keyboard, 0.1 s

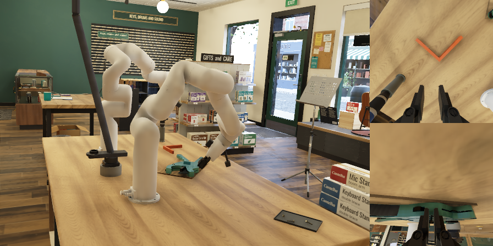R 118 483 1645, -60 80 10, -15 1 -99, 8. L -109 330 2128, 0 100 0, -33 0 -94, 26. Camera 1293, 1 17 99, 100 -6 0

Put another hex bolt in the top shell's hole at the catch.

R> x2
